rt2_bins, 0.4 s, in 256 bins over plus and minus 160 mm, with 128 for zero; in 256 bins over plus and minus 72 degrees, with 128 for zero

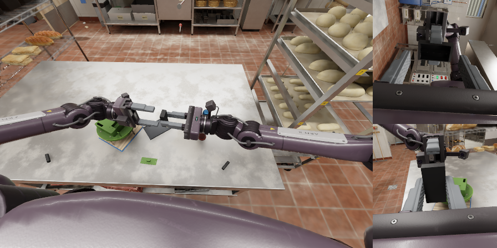R 399 134 289, 0 100 0, 100 0 0, 30. L 400 181 290, 0 -100 0, 1 0 100, 72. Base. Head 10 55. Camera 126 14 675, 56 10 -82, 17 -98 0

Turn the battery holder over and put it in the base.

0 128 128 128 128 128 128 255 128 114 128 128 128 128 95 128 128 128 128 128
